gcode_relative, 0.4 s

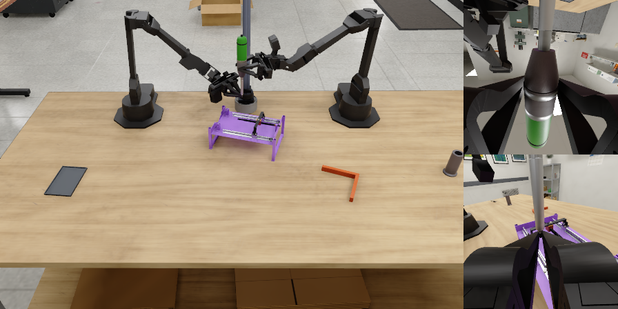R 171 -28 166, 66 71 -22, 73 -68 0, 2. L 181 -29 295, 23 -97 9, 97 23 -1, 36. Camera 1519 -42 956, -78 -1 -63, -1 100 -1

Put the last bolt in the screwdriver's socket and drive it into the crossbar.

T1 G91 G1 X0.0 Y0.0 Z0.0 A0.0 B0.0 C0.0 S0.0
T2 G91 G1 X0.9 Y-0.3 Z-1.7 A0.3 B0.0 C0.2 S26.0
